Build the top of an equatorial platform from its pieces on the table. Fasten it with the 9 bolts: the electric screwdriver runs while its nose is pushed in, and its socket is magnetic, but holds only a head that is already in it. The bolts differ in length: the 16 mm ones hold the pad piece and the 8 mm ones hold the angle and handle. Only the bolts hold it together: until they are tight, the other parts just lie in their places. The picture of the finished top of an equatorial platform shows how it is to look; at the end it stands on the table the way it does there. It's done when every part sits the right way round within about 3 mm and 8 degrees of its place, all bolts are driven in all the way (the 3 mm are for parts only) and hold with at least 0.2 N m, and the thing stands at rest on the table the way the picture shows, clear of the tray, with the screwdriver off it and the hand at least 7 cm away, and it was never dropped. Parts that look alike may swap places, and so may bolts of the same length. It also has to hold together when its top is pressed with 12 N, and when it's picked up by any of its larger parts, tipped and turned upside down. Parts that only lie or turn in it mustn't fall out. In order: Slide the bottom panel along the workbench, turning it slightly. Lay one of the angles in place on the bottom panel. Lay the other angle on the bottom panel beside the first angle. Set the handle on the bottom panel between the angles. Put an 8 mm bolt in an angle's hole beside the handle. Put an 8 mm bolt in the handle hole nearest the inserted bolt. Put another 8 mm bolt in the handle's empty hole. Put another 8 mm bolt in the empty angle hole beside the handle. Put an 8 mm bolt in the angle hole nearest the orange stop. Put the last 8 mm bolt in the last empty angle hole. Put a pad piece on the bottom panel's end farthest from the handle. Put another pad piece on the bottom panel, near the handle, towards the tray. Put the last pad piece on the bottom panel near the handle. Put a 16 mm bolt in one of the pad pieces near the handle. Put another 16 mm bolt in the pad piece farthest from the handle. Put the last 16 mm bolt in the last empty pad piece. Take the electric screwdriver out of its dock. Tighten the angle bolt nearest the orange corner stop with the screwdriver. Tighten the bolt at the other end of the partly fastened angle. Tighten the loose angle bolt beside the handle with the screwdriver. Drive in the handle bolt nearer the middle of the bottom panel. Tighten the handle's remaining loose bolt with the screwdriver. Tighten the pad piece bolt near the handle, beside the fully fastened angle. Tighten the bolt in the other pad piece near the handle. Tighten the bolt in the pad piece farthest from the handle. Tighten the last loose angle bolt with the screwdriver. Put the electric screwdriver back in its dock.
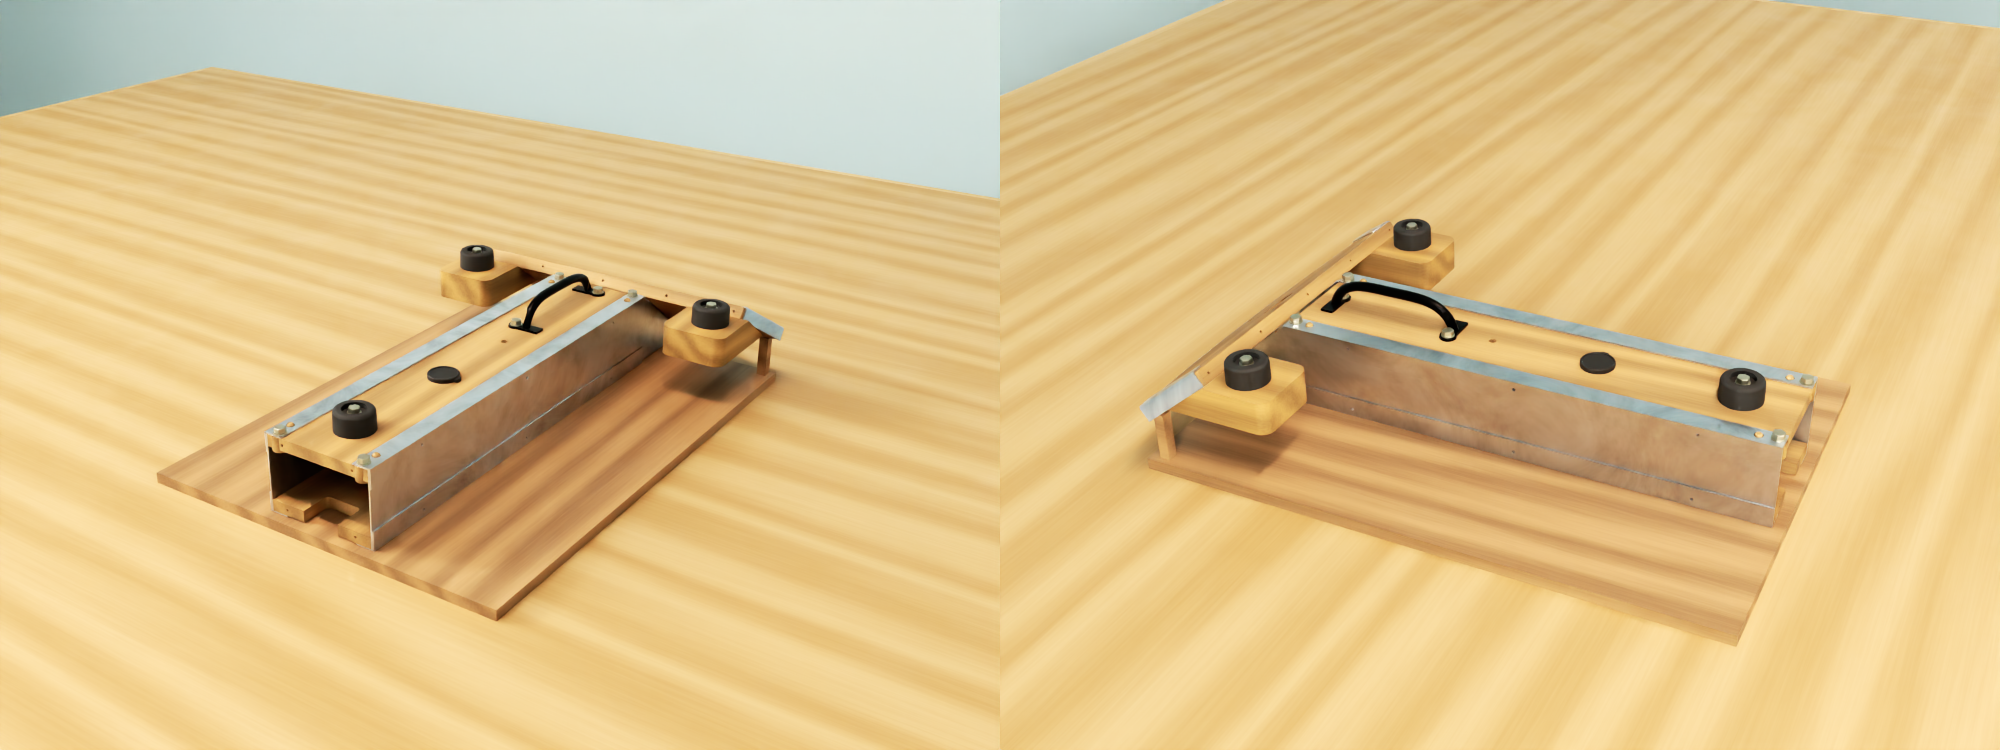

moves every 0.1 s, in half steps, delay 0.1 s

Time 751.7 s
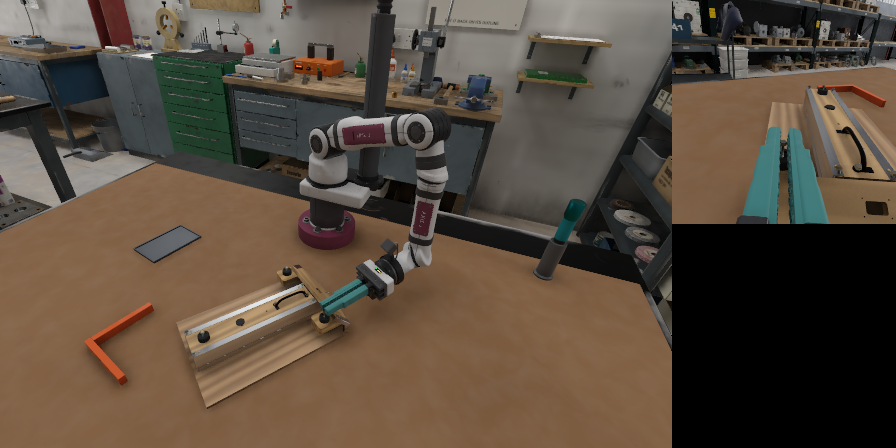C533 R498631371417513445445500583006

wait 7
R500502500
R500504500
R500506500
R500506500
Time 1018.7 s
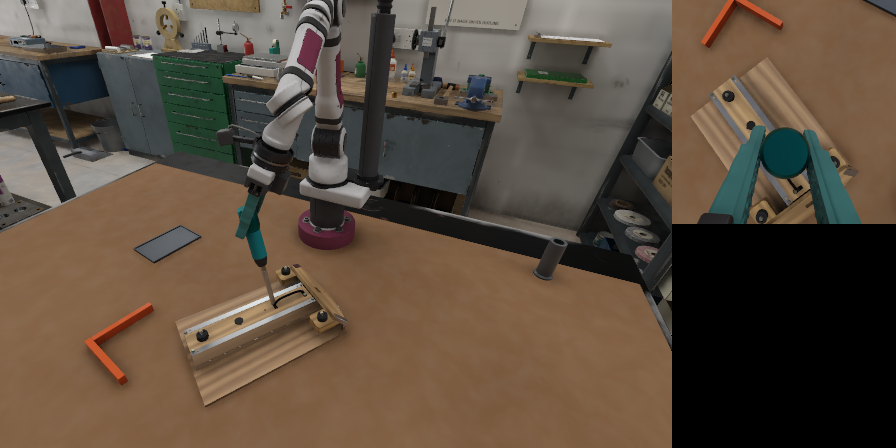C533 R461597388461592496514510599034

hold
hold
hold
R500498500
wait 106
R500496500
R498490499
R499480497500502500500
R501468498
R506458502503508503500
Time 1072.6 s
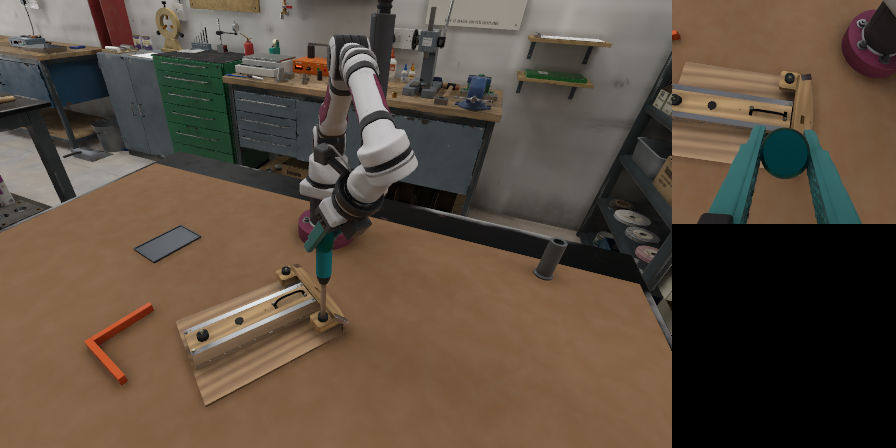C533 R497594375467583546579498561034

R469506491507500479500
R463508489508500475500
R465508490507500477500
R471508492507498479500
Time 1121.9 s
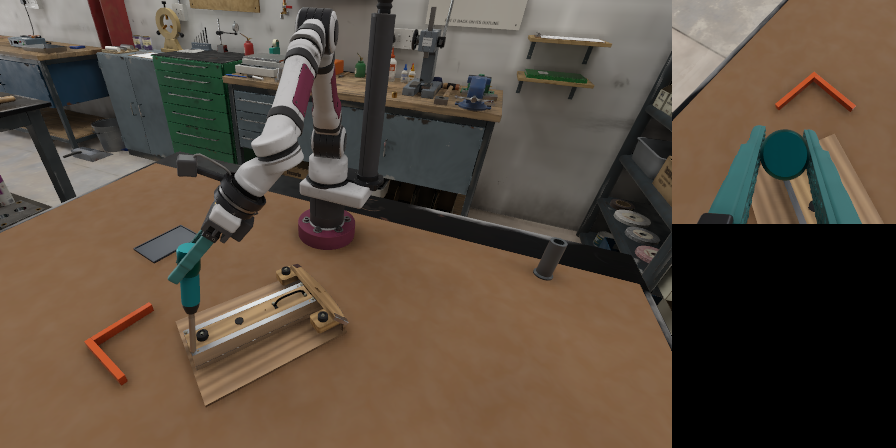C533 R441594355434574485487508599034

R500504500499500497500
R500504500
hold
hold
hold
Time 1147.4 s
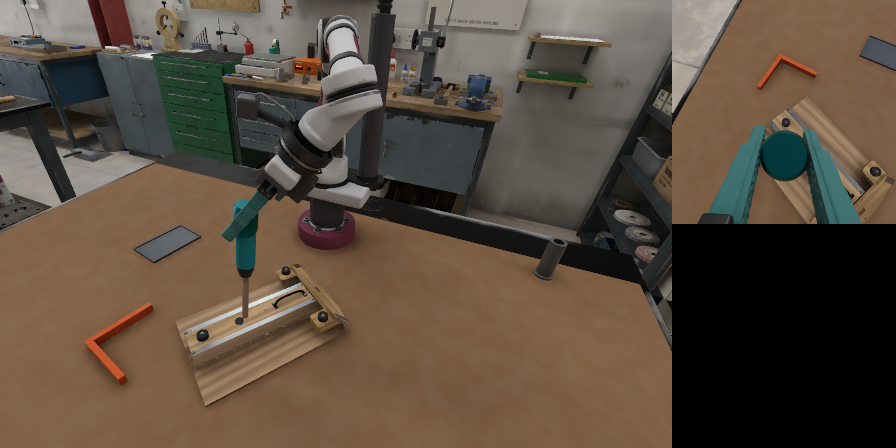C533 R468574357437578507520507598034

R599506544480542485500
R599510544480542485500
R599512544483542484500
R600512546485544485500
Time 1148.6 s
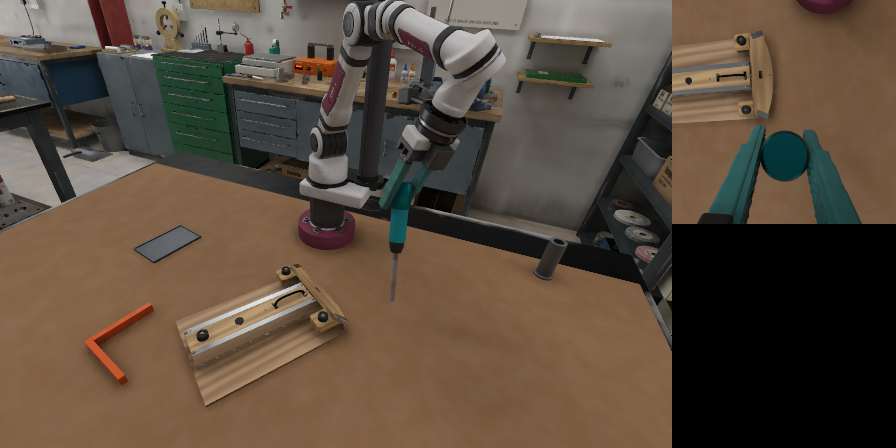C533 R533578383476595520591514539034

R611500546501542483500
R614496544501542481500
R615494542503542482500
R613496541505542483500
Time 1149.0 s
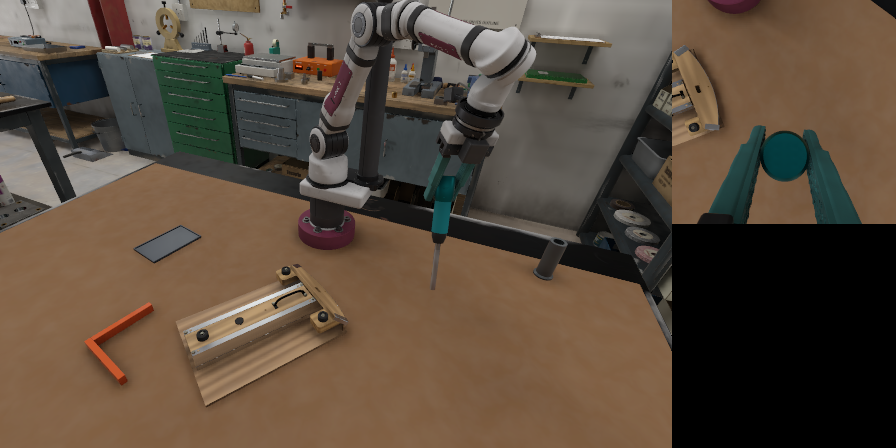C533 R556578392493597524599504511034

R613496545507544483500
R613494545507544483500
R614492544509544484500
R615492542511544485500
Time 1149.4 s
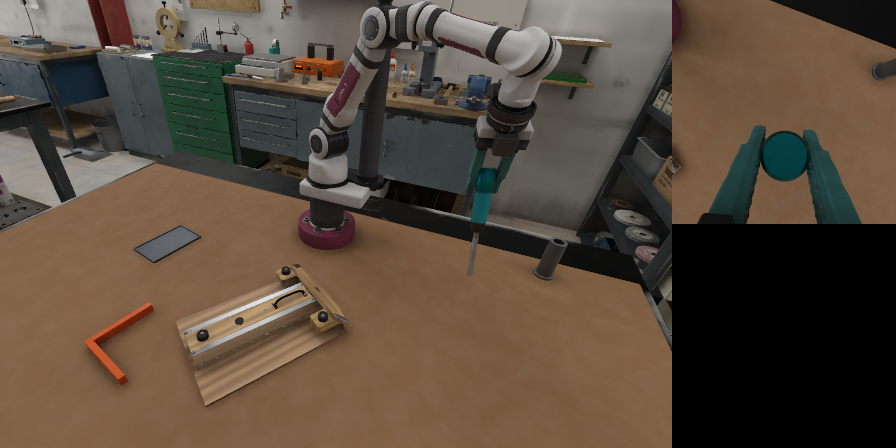C533 R579577400511596527598494481034

R617492542512544488500
R617490542514544488500
R616490538516544487500
R616490534516546487500
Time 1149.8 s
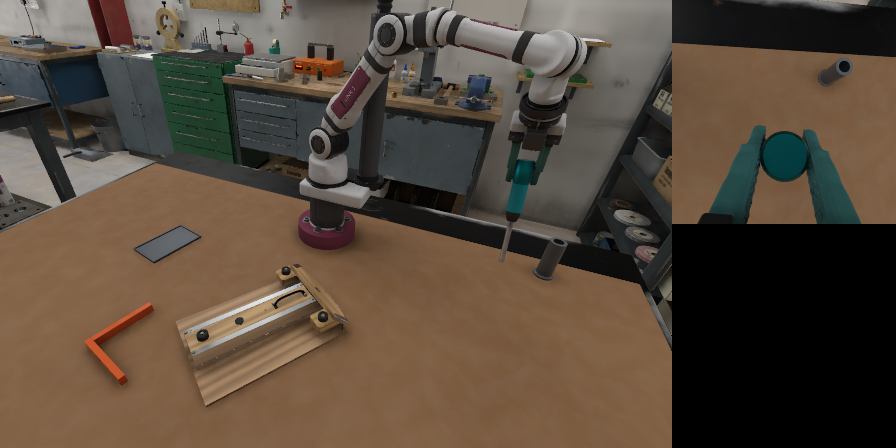C533 R602575409526592529587491452034

R614492528517546490500
R613494530518544493500
R611494531518538493500
R607496534516530494500
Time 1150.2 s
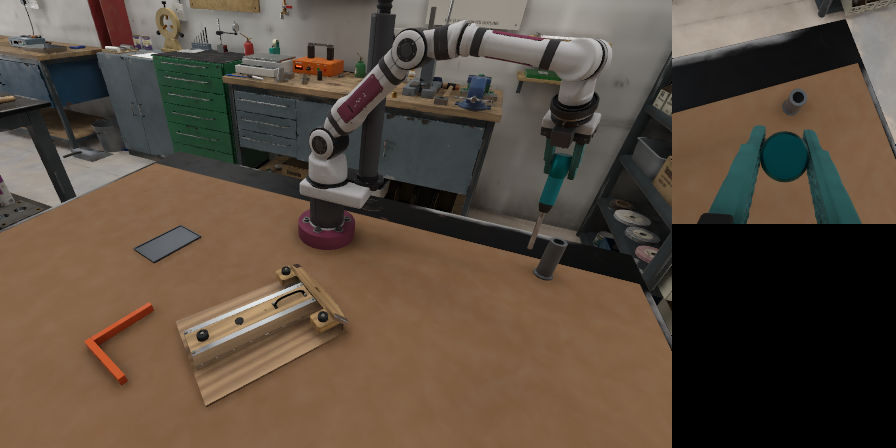C533 R624574415540587530568494427034

R596496534511522494500
R583498535508516497500
R566504530
R546514524503504497500
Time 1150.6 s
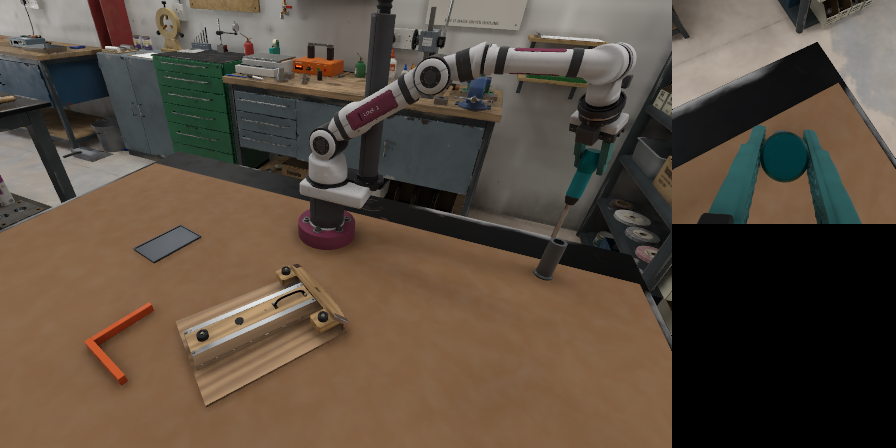C533 R643574422546584530555499417034

R529520514
R510518506
R502516501500502500500
R498516499
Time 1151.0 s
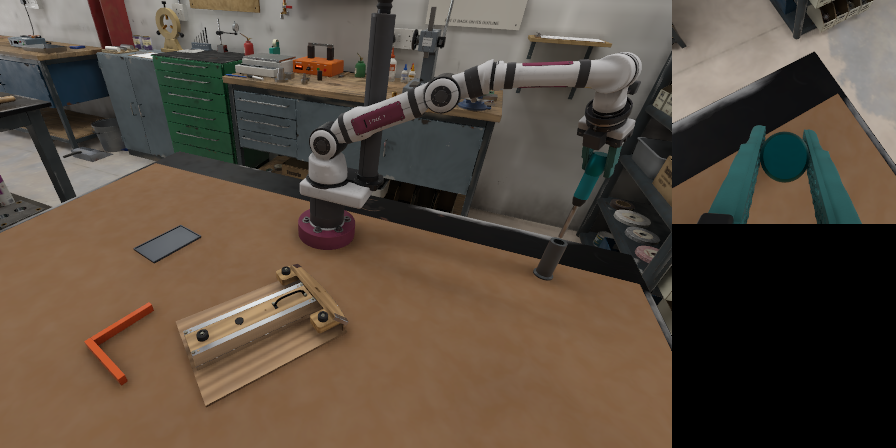C533 R650577425548583530554500416034

R498528499
R498540499
R500554500
R499564502
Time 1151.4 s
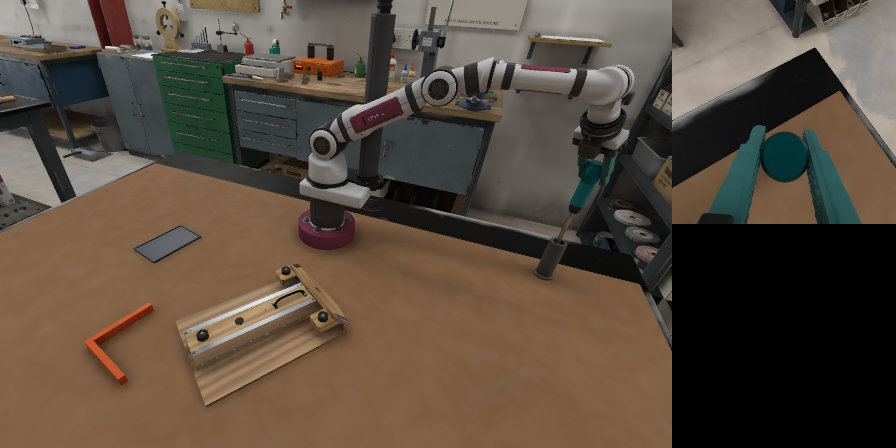C533 R650583425548582530553499415034

R499564502
R500560500
R500550500
R500538500
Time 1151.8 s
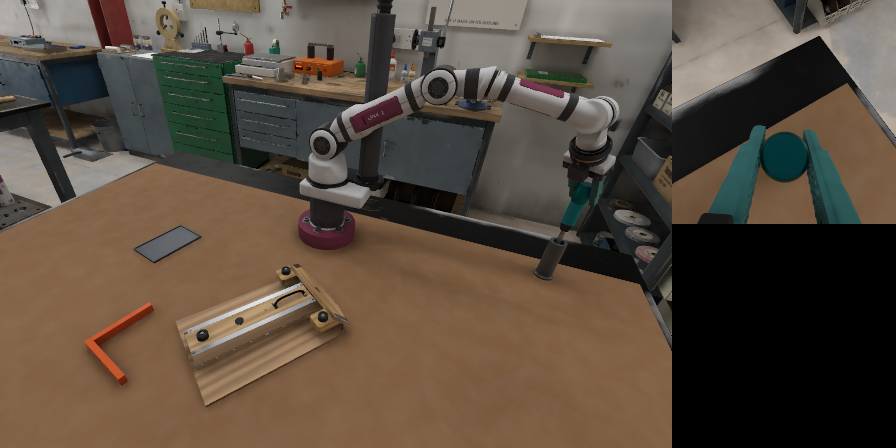C533 R650596426548582530553500415034

R498526499
R498518499
R500510500
R500504500
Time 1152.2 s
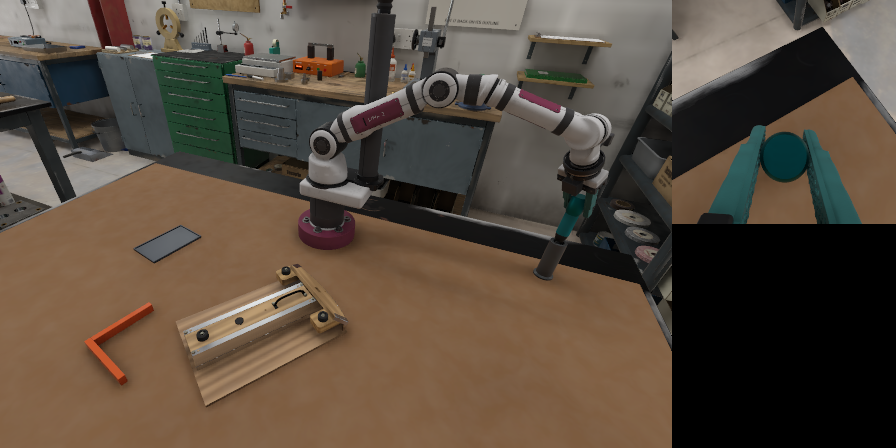C533 R650603426548583530553500415034

hold
hold
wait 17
R500496500
R501494498
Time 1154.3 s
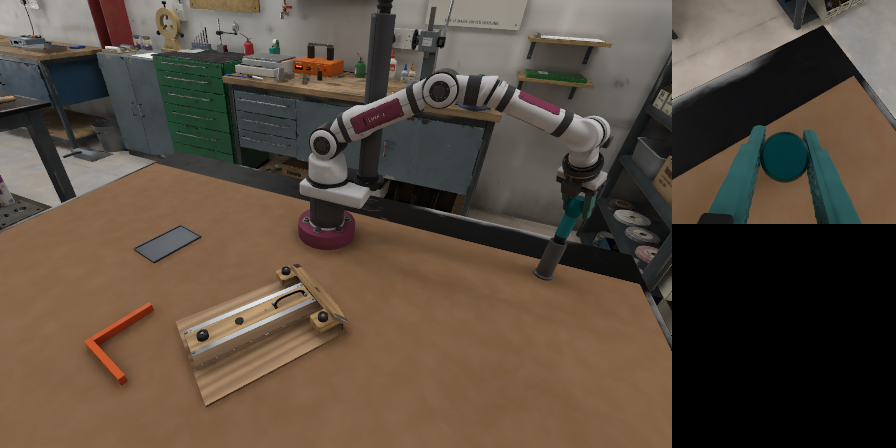C533 R650604426548583530553500415034

R500494496
R499496497
hold
R498502499
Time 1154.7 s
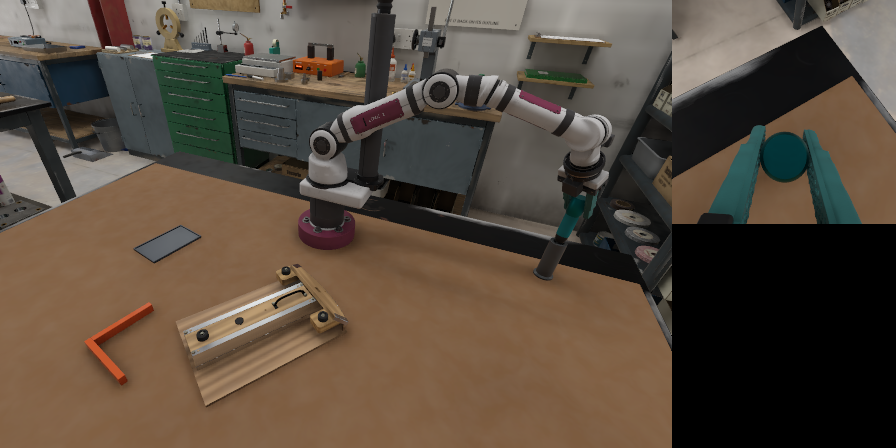C533 R650603425548583530553500415034

R498506499
R498508499
R500508500
R500508500
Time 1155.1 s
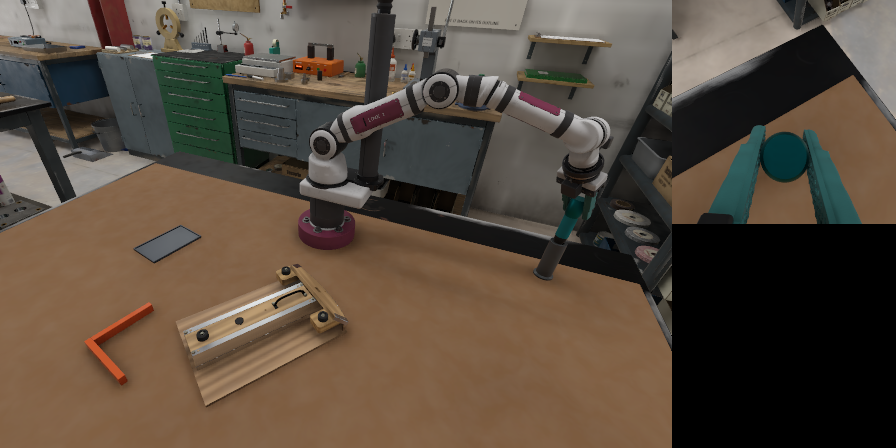C533 R650604425548583530553500415034

R500506500
R500504500
hold
hold
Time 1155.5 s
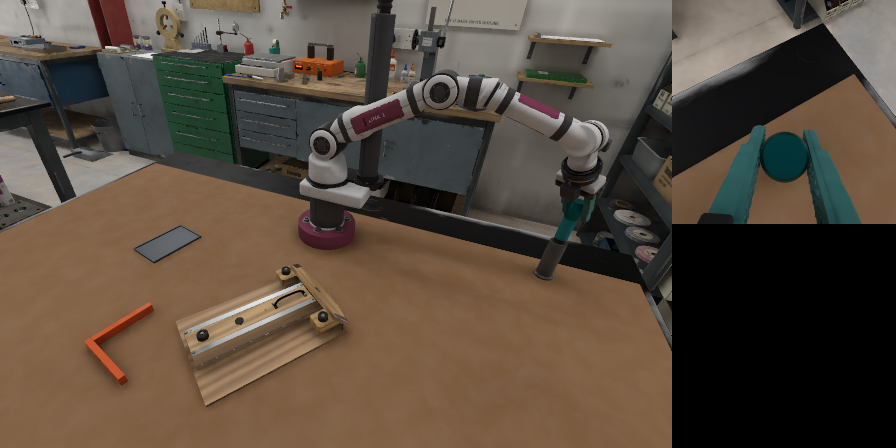C533 R650606425548582530553500415034

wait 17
R498500499499500502526
hold
hold
hold
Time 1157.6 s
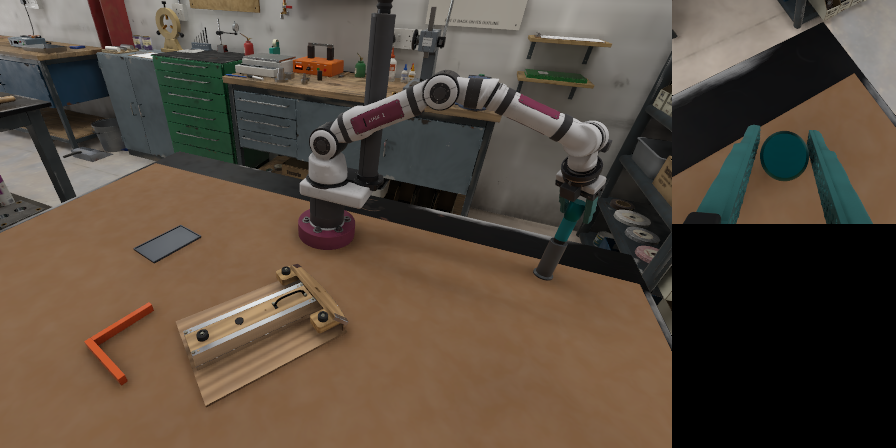C533 R650606425548583530553500415051

hold
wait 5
R498500499
R494496498
R486490492
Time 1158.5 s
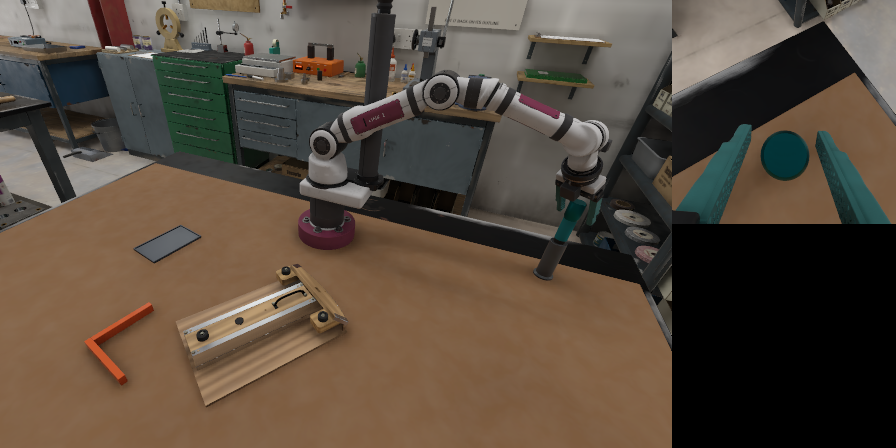C533 R650606425548583529553500415060

R475480483
R464472476
R461470475
R464474478
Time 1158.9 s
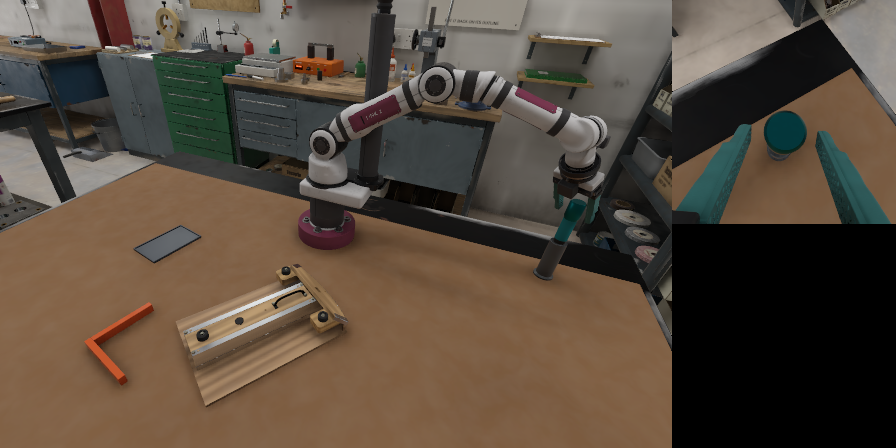C533 R645602422548583529553500415060

R474480485
R484488491
R493494497
hold
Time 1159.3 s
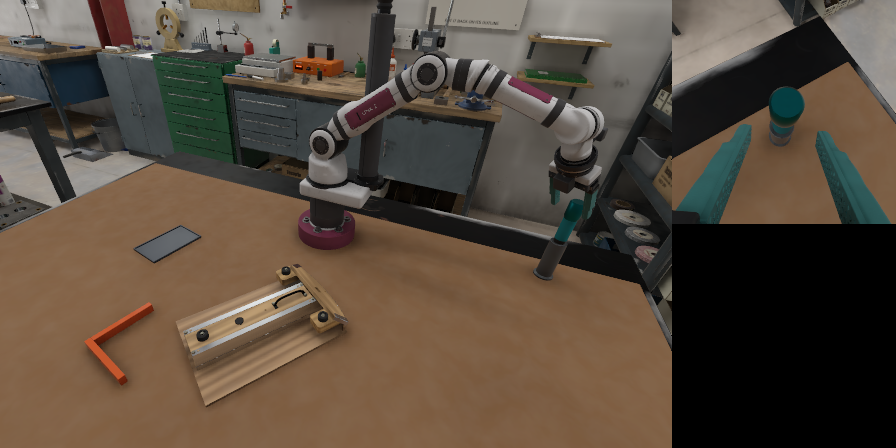C533 R639598419548583529553500415060

hold
hold
hold
hold
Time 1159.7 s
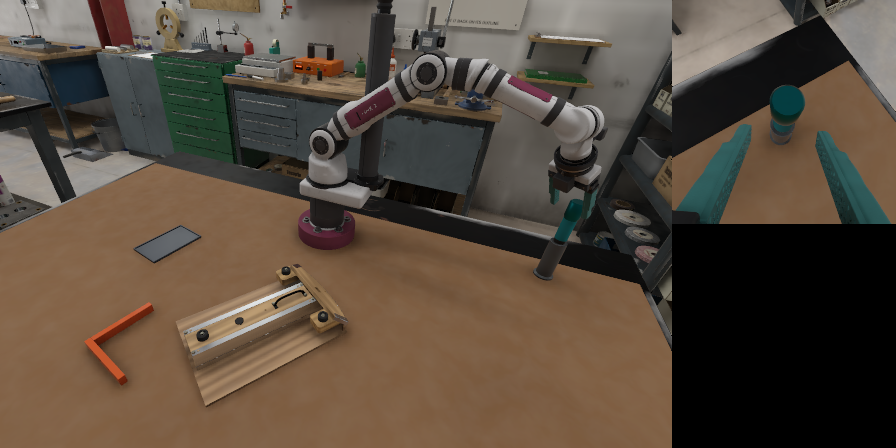C533 R639598418548583530553500415060

hold
hold
hold
hold
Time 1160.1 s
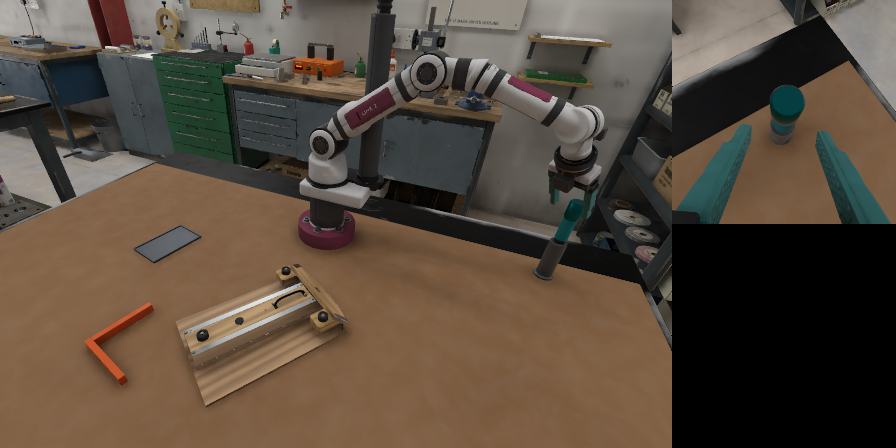C533 R639598418548583530553500415060

done
